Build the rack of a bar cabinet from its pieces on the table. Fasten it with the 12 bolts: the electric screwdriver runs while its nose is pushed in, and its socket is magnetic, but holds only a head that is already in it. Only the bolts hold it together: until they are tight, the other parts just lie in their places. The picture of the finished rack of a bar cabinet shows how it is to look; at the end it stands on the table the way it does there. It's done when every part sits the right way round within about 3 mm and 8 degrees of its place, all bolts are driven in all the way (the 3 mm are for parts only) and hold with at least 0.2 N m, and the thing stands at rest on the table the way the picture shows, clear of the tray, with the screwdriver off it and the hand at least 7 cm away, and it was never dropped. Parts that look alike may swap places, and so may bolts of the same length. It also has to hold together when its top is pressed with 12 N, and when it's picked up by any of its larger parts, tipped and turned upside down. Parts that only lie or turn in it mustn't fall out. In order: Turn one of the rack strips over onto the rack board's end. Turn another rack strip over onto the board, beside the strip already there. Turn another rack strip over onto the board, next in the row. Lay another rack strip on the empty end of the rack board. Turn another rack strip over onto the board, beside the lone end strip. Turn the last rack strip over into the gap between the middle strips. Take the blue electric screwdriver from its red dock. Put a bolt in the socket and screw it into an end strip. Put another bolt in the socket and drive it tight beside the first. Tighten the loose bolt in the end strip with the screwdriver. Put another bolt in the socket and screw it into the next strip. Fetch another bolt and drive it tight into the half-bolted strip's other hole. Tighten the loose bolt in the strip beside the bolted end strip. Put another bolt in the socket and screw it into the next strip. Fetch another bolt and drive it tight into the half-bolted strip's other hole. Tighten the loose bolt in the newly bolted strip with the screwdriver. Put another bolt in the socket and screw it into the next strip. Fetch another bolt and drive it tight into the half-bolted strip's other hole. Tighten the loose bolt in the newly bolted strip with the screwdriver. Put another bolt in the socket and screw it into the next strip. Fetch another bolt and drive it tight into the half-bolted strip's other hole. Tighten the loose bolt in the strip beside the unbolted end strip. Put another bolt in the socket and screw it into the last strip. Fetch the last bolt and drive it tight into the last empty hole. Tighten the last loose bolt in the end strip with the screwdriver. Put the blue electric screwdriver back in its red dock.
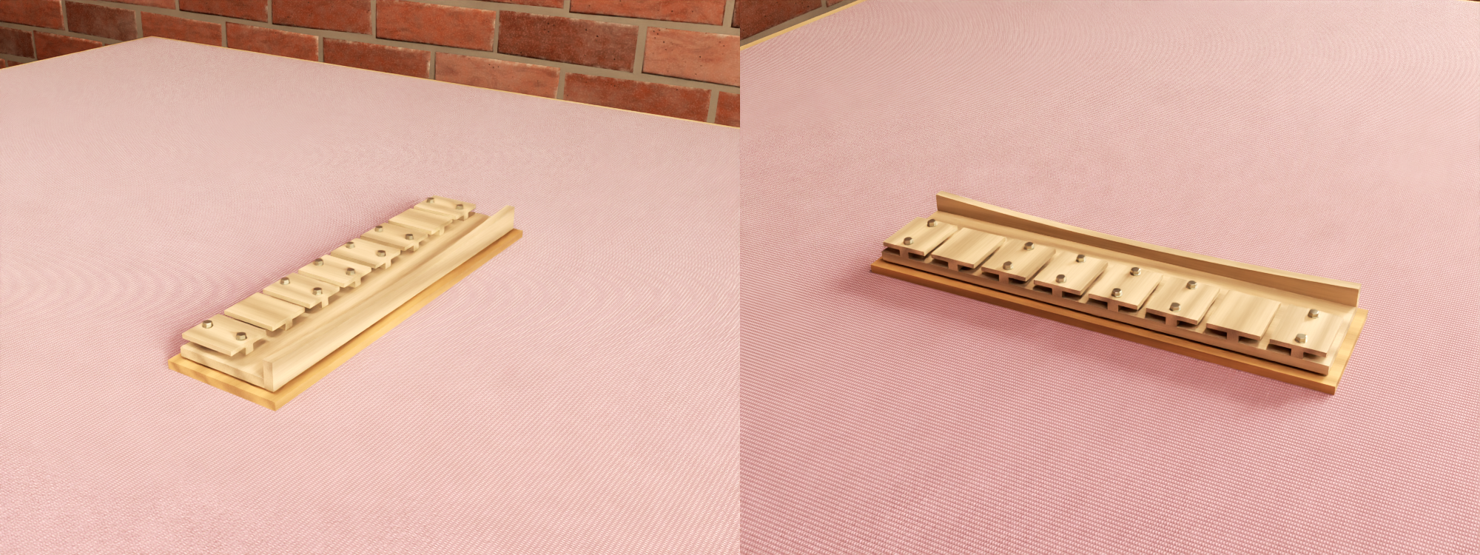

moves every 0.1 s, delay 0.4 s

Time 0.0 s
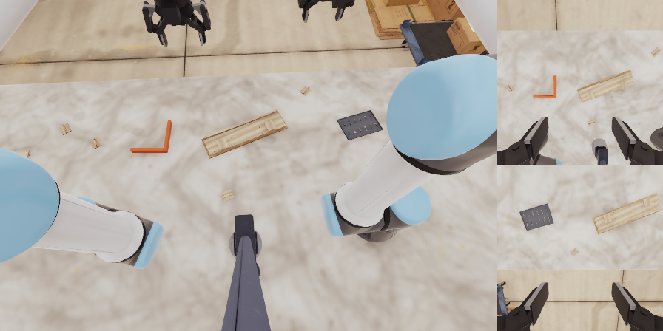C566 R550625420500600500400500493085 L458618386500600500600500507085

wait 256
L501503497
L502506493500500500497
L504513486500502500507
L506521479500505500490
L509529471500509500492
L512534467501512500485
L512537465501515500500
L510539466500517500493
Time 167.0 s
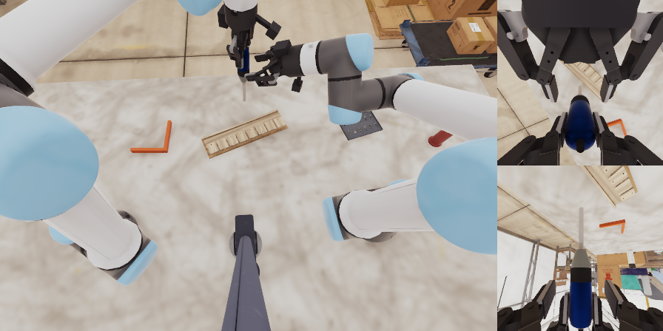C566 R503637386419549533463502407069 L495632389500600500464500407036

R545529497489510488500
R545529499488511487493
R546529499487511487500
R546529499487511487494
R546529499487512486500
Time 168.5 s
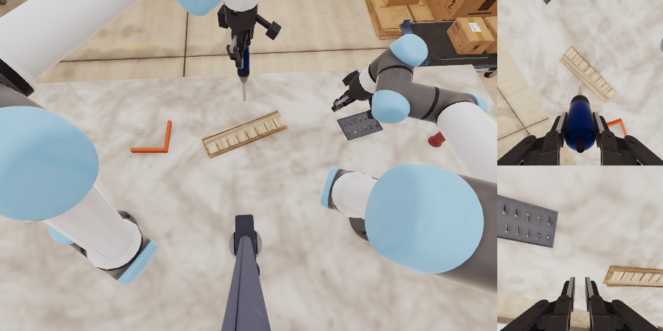C566 R576678383479596516417491445016 L495632389500600500464500407036

R518535500496504494500
R509527500
R503518501
R501509501
hold
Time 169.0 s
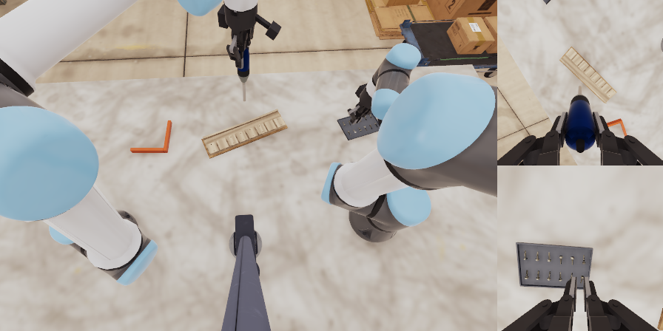C566 R596696382497600501408498460010 L495632389500600500464500407036

R500501500
hold
hold
hold
hold
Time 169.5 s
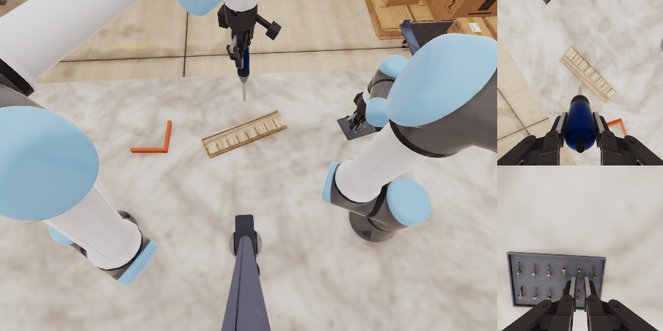C566 R599705382500600500408500462010 L495632389500600500464500407036

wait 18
R501501499
R501503499
R501503499
R501502499
R500502500
hold
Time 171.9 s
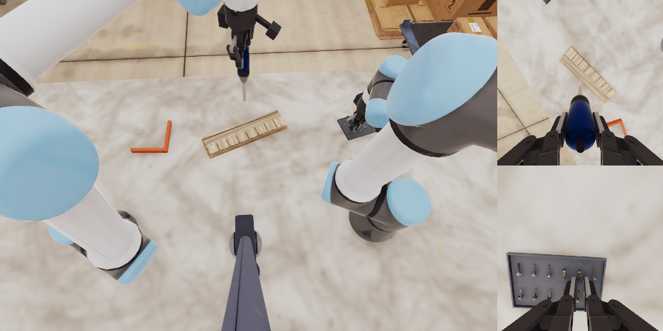C566 R599705382500600500408500462010 L495632389500600500464500407036

R500501500
hold
R501501500
hold
R500501500
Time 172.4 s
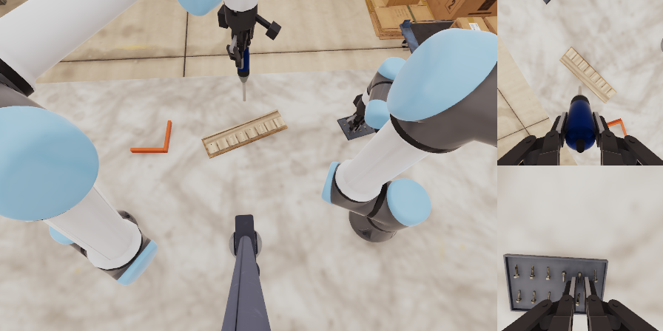C566 R599706382500600500408500462010 L495632389500600500464500407036

R500501500
R500502500
hold
hold
hold
hold
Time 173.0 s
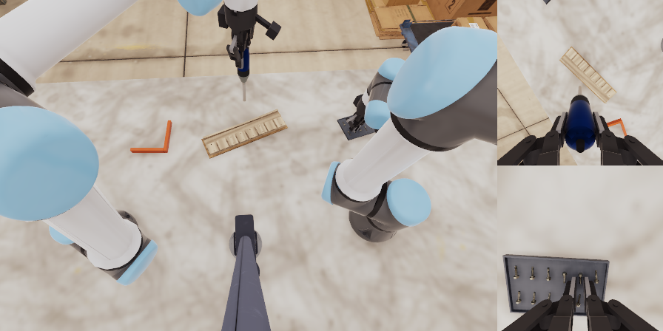C566 R599707382500600500408500462010 L495632389500600500464500407036

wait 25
R500501500
hold
R500502500
hold
R499502500
hold
hold
hold
hold
hold
hold
hold
hold
hold
hold
hold
hold
hold
hold
R500502500500500500490
hold
R500502501
hold
hold
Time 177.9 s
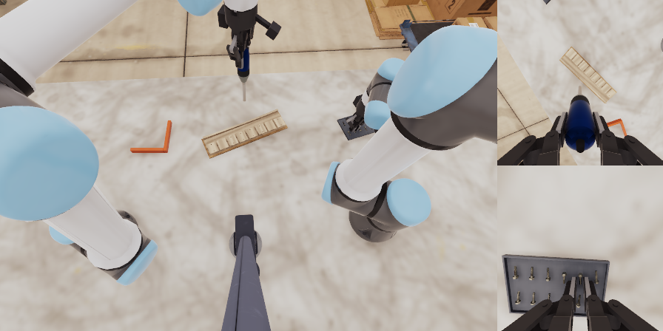C566 R599707382500600500408500462010 L495632389500600500464500407036

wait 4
R500499500
R500494500
R496485502497503501500 L502498500
R489476506493508502500 L504498501
R479474511488514503500 L508499501501500499500
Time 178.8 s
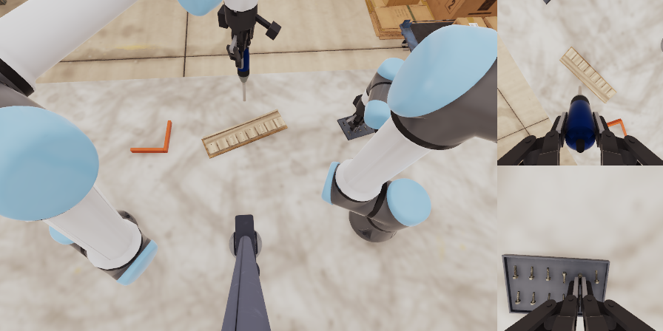C566 R599707382500600500408500462002 L495632389500600500464500407036

R469477516483519504500 L512499501503500497500
R465482519480522505500 L515499500504500495500
R465487519480523505500 L517500499505500494500
R464490519480523506500 L519501499506500493500
R465491519480523506500 L519501499507500493500
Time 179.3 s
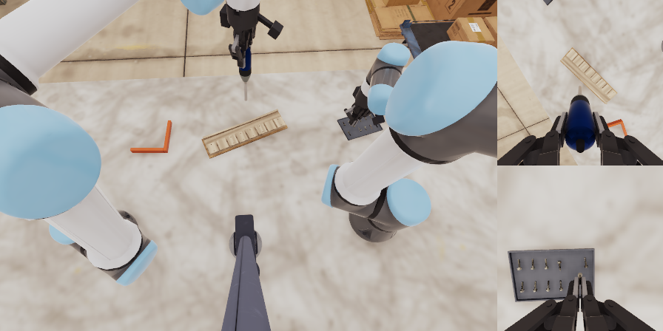C566 R594699384498600491404495473002 L497632389501600501464501407036

R466491518480523506500 L518502498508500492500
R466491518480523506500 L518503497508500491500
R465491519480524505500 L518503498508500492500
R463491520480524505500 L519504499508500492500
R463491520482521505500 L520505499508500492500
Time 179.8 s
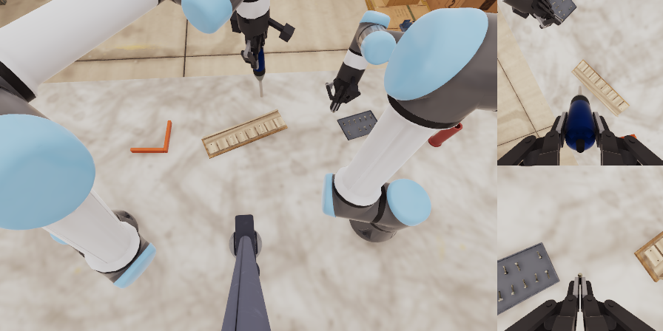C566 R575691394480589460403487519002 L506632389511599511465514407036

R465492519484518505500 L521506499507500492500
R473494516489514504500 L519506500506500493500
R482496511493509503500 L518506500505500494500
R490498506 L514506501505500495500
R496499502499502501500 L509507502503500496500
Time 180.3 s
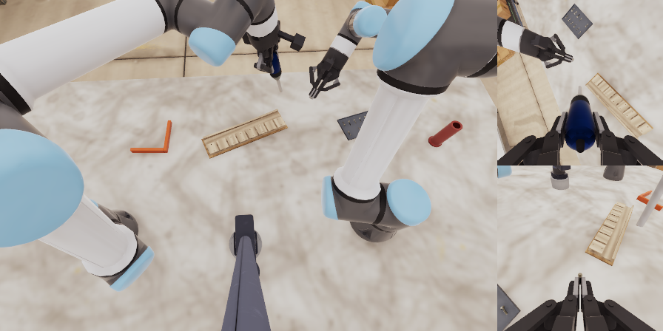C566 R557687403456571446419494558002 L516635389524594524468531411036

L505506502
L502506502501500499500
hold
hold
L500499500
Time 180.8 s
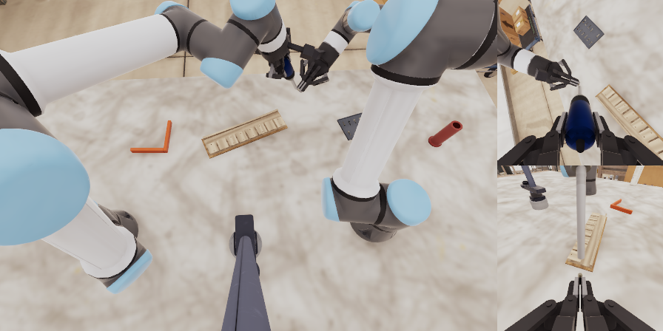C566 R547684410443561445430500572002 L525639389534588533472543414036

hold
hold
hold
hold
hold
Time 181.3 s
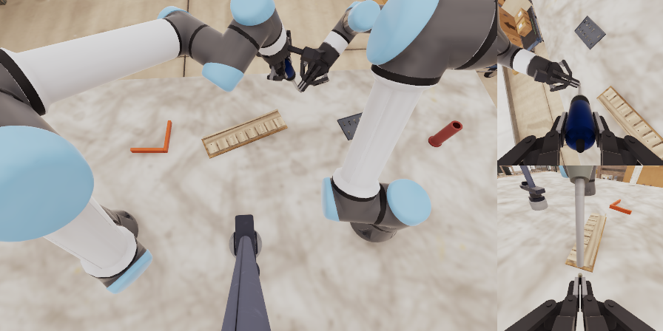C566 R547684409443561445431500572002 L526641390535587534473544415036

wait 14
L501500500
L503503502
L504506503500500500500
R500499501 L503505502
hold
L500501500
L501501501
L502503501
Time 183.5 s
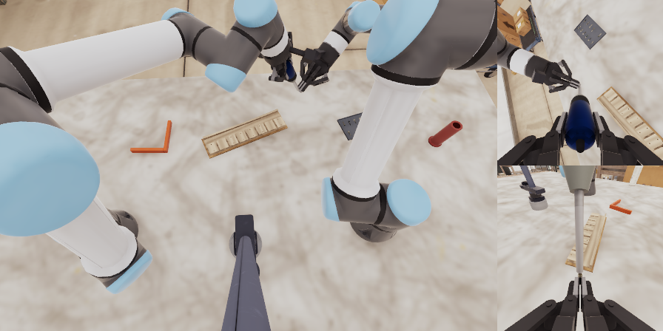C566 R547684409443561445431500572002 L527643391535588534472544415036

R500500499 L502504502
L502506502
L502506503
hold
hold
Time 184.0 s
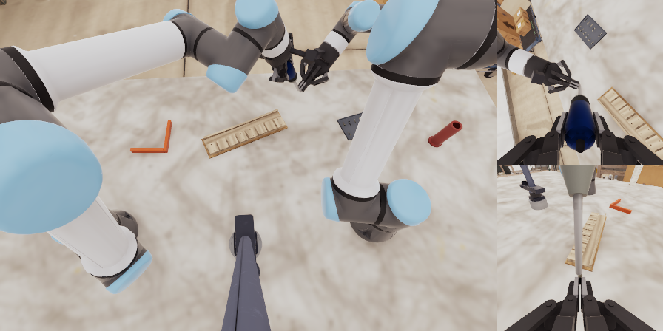C566 R547684410443561445431500572002 L528644391535587534472544415036

hold
L500502500
L499499499
L498497498
hold
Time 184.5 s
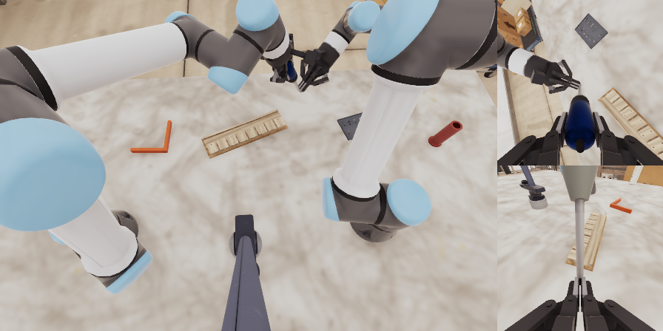C566 R547685410443561445431500572002 L528645392535587535473545415036

hold
hold
hold
hold
hold
hold
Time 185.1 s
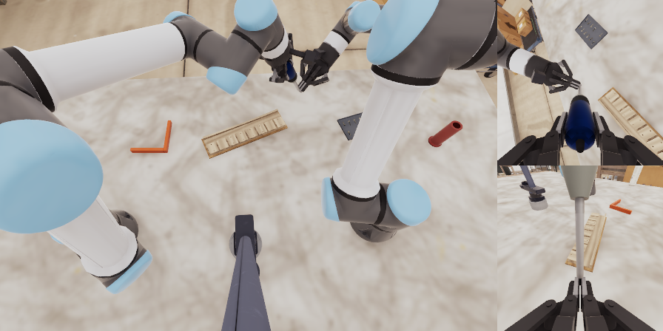C566 R547684409443561445431500572002 L528644391535587535473545415036

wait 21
R500499501500500500514
R500500500500500500504
L500498500
hold
hold
R501499501
R503497503
R505495505 L499500499
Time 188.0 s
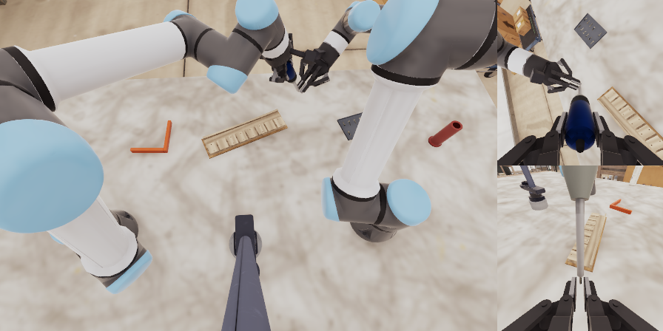C566 R547684409443561445431500572010 L528644391535588534472544415036

R508493505 L497501497
R516495501502497500500 L496502495499500501500
R526498494506493499500 L495502495498500502500
R535502487511487497500 L495501496496500504500
R541506482517481495500 L496500497493500507500
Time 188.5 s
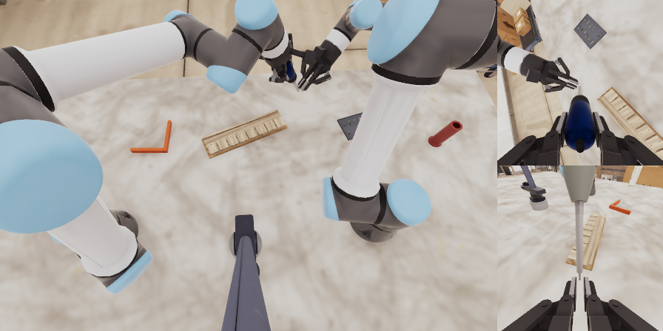C566 R548683411443561445431500572010 L527644391535587534472544415036

R541509480520478494500 L499501499490500511500
R540509479521476494500 L501502501488500513500
R539509479522476493500 L502503502487500514500
R537508480522476493500 L503506503487500514500
R537508480522476493500 L503510503489500512500
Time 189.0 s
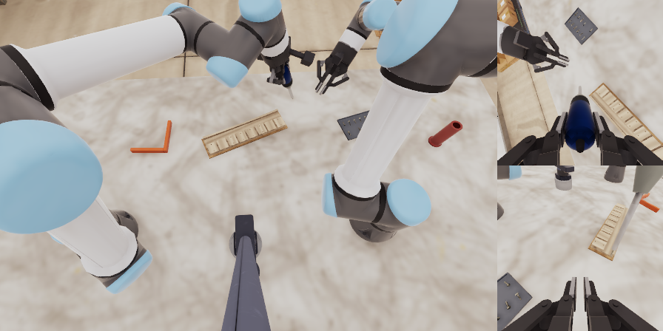C566 R566684405458574448416490554010 L525646389527593526469534411036

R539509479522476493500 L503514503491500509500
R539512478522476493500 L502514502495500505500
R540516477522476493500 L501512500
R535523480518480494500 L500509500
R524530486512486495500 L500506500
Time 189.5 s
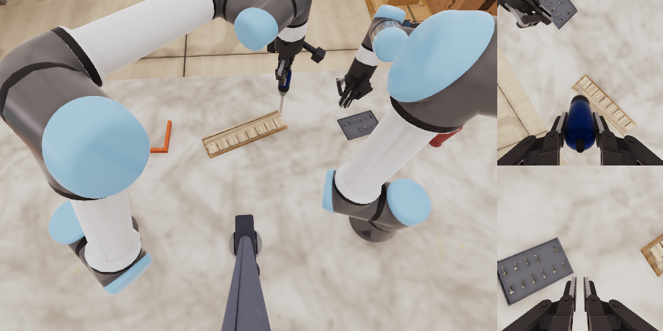C566 R585688395483593467402486512010 L526649390504600505464506407036

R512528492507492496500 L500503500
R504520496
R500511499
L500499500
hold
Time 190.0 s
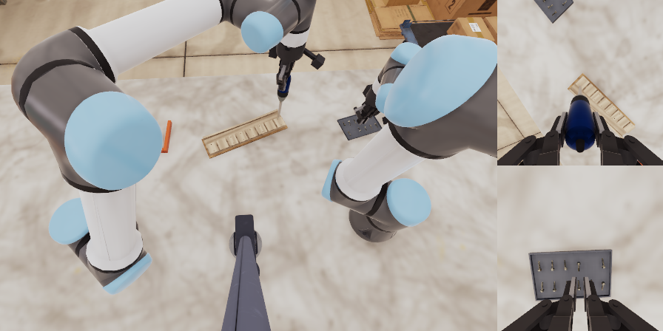C566 R605701384499600498405498470010 L527656390500600500464500407036

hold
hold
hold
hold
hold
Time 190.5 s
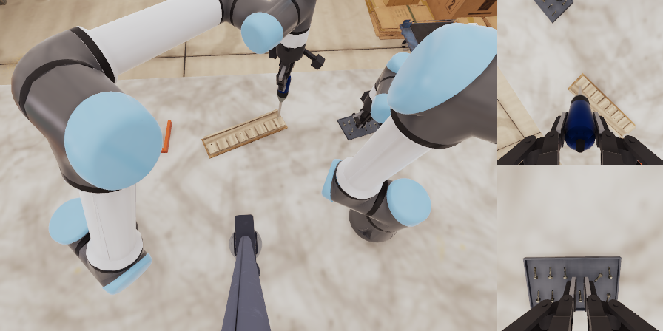C566 R605705384500600499405500468010 L527656390500600500464500407036

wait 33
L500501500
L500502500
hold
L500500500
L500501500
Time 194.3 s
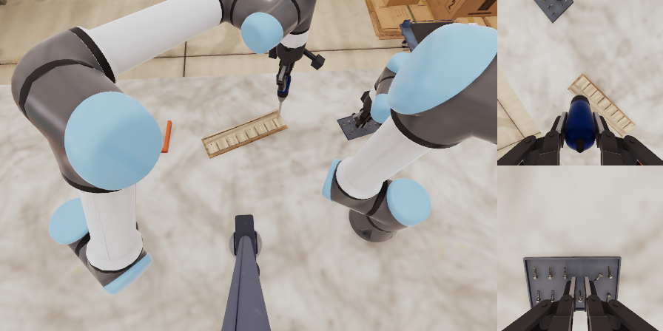C566 R605705384500600499405500468010 L527656390500600500464500407036

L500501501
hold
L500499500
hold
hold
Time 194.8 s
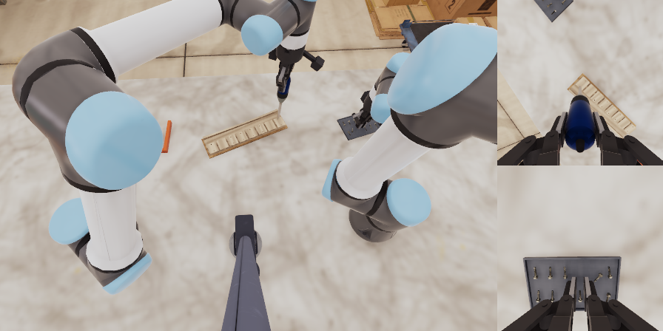C566 R605705384500600499405500468010 L527657390500600500464500407036

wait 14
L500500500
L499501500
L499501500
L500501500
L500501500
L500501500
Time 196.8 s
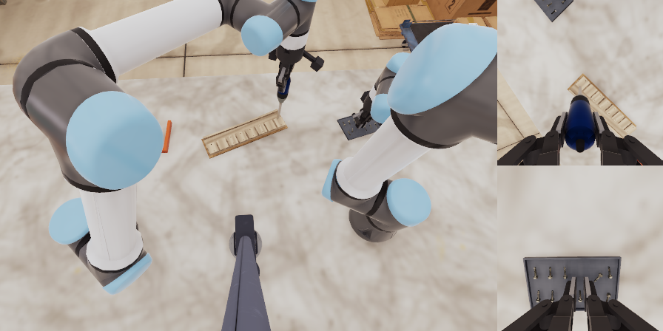C566 R605705384500600499405500468010 L527658390500600500464500407036

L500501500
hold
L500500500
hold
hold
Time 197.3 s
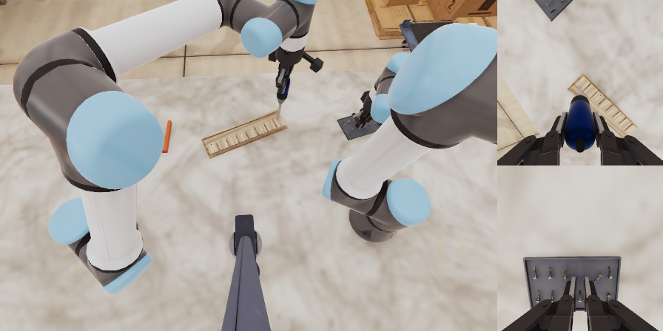C566 R605705384500600499405500468010 L526659390500600500464500407036

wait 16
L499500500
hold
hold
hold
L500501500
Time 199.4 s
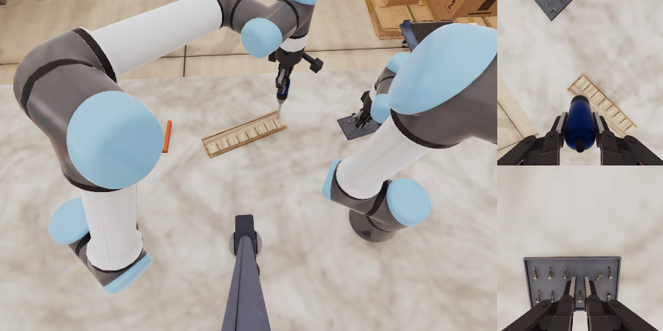C566 R605705384500600499405500468010 L526659390500600500464500407036

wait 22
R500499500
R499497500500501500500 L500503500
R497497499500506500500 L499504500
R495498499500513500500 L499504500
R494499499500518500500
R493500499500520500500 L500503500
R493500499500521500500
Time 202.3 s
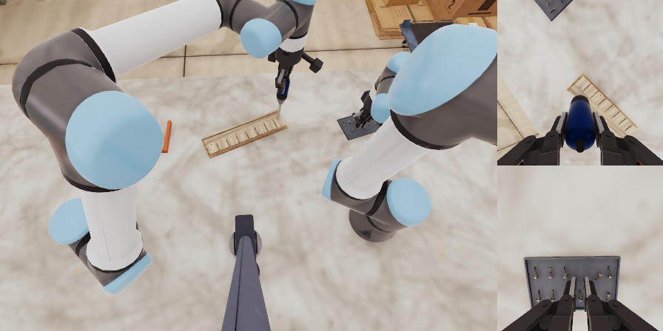C566 R605704384500600499405500469010 L526659390500600500464500407036

R494500499500521500500 L500504500
R494501499500520500500
R495502499501518501500
R496503499501513501500
R498504499500506500500 L500504500
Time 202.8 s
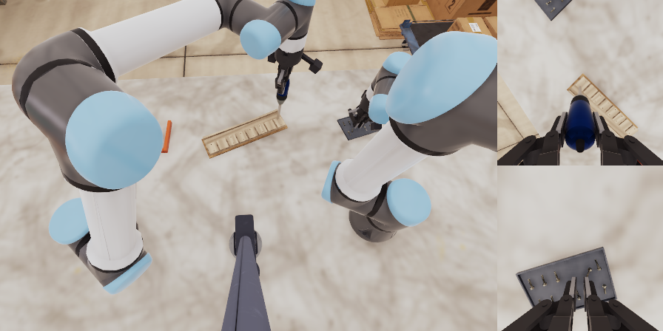C566 R602704383500600499400500497010 L526660390500600500464500407036

R499503499
R500501500500501500500
L500504499
R500500500
L500503500
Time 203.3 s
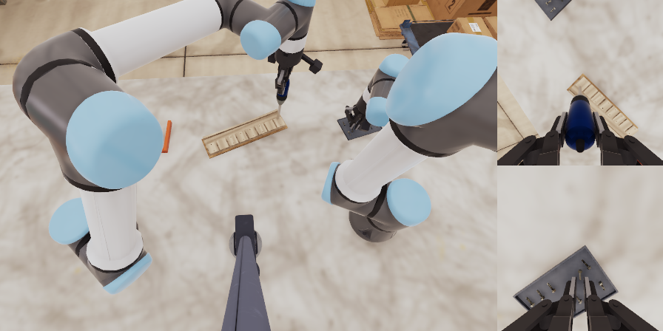C566 R599705383500600500404500529010 L526660390500600500464500407036

hold
hold
L500504500
hold
hold
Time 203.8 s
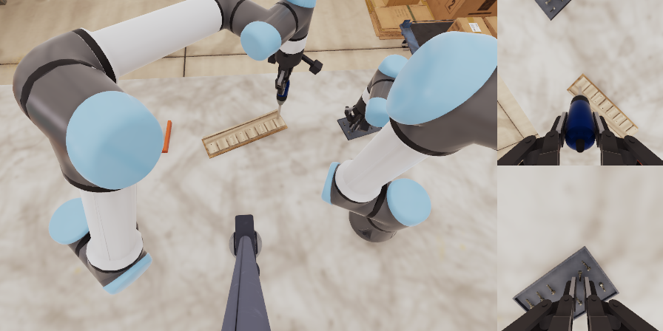C566 R599705383500600500405500530010 L526660390500600501464500407036

hold
hold
L500502500
L500499500
L500498500
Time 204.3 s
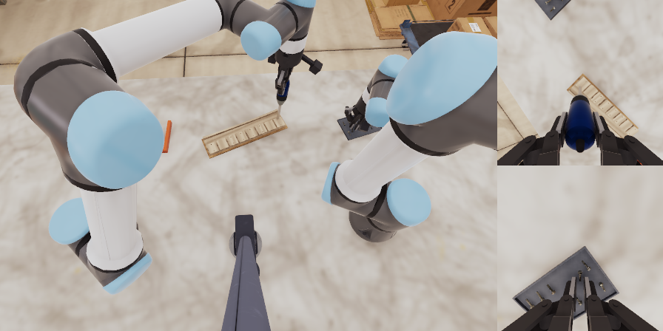C566 R599705383500600500405500530010 L526660390500600500464500407036

hold
hold
hold
hold
hold
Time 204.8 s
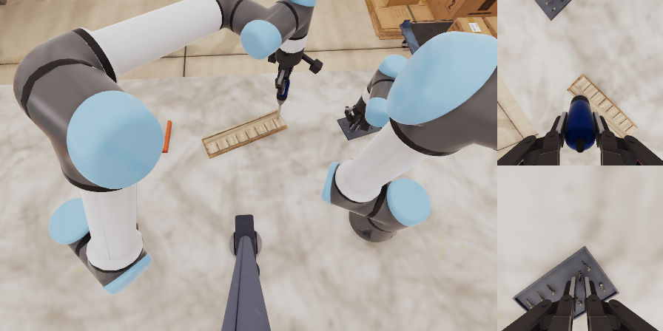C566 R599705383500600500405500530010 L526660390500600500464500407036

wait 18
R500502500
R500503501
R500503501
R500503500
hold
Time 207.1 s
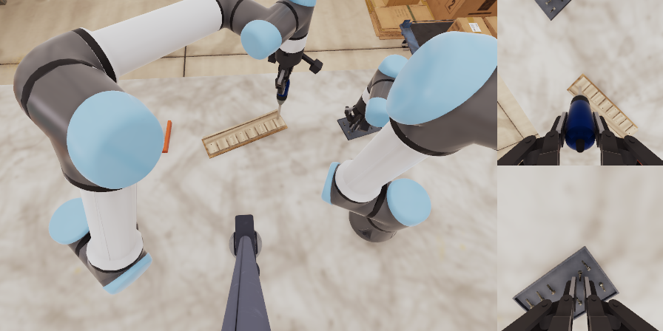C566 R599705383500600500405500530010 L526660390500600500464500407036

R500501500
R500501500
R500502500
R500502500
hold
